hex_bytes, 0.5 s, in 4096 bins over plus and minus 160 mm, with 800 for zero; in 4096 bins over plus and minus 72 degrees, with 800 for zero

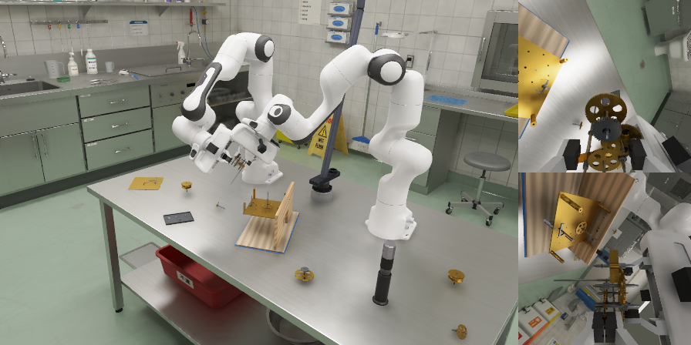R -104 595 1547, 79 33 -51, 54 -77 33, 1. L -42 583 1527, -54 77 -33, -77 -62 -18, 47. Camera 858, 1 39 92, 100 -3 0

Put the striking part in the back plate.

800800801800800800FFF7FC7FF7FF800800800FFF
